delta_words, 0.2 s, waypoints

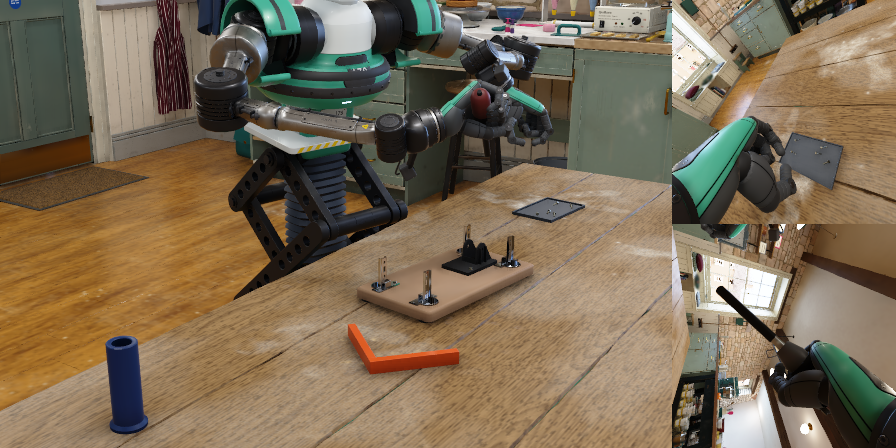R 303 307 1488, 95 16 -25, 30 -58 76, 0, tips 35 62 103, 20 36 70, 5 35 71, -9 31 68, -22 29 67. L 408 451 1914, 1 100 -8, -99 1 -11, 4, tips 18 -33 106, 18 -61 108, 7 -43 74, -10 -40 66, -21 -39 59. Base. Camera 594, 0 31 95, 100 1 0

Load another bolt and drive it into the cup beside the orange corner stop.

R right 26 up 5 away 23 tipaway 5 ccw 3 tipright 1t499503498i500510489m499505480r500508479l500510477 L up 1 tipaway 0t500500500i500500500m500500500r500500500l500500500 B500500500
